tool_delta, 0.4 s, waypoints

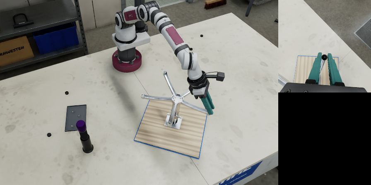R 281 798 613, 45 87 -18, -35 -1 -94, 17. Camera 1014, 0 75 66, 100 0 0

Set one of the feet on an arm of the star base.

R499500502500499500515
